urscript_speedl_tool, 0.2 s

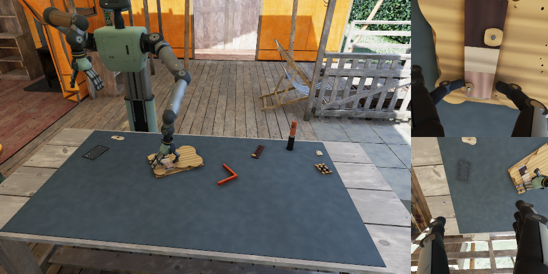R -621 474 1306, 0 100 0, 99 0 -10, 126, tips 0 -75 145, 23 74 147, 0 74 147, -23 74 147. L -230 956 1277, -7 100 -2, 91 7 41, 55, tips 0 38 134, 23 -100 131, 0 -36 136, -23 -100 131. Base. Camera 987, 0 52 86, 100 0 0

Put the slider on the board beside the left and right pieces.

speedl(in_tool([0.000, 0.000, 0.000, 0.00, 0.00, 0.00]), a=5) # right
rq_move(0) # right
set_thumb([0.000, 0.000, 0.000]) # right
set_index([0.000, 0.000, 0.000]) # right
set_middle([0.000, 0.000, 0.000]) # right
set_ring([0.000, 0.000, 0.000]) # right
speedl(in_tool([-0.001, -0.002, -0.003, 0.00, 0.00, 0.00]), a=5) # left
rq_move(144) # left
set_thumb([0.000, 0.000, 0.000]) # left
set_index([0.000, 0.000, 0.000]) # left
set_middle([0.000, 0.000, 0.000]) # left
set_ring([0.000, -0.014, -0.010]) # left
set_base([0.000, 0.000, 0.00])
